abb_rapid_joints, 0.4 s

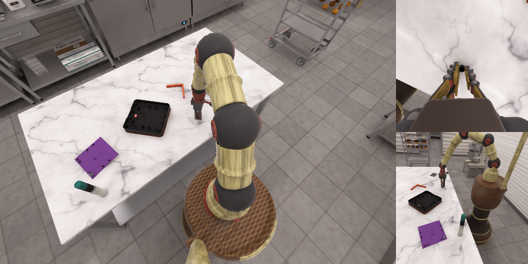R joints 27 31 40 83 0 26 -64, 530 -259 34, 0 0 -100, 60 -80 0, 15. Torso joints 271. Base. Camera 30 147 985, 38 -30 -88, -62 -78 0
MoveAbsJ [27.5,30.8,40.0,83.3,-0.1,25.6,-64.4], vmax, fine, tool0;
g_MoveTo 14.8;
Set_torso [270.8];
Set_base [0.0,0.0,0.0];

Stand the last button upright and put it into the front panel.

MoveAbsJ [27.0,28.8,39.4,84.4,-0.1,27.0,-64.5], vmax, fine, tool0;
g_MoveTo 8.4;
Set_base [-0.1,-0.1,0.0];
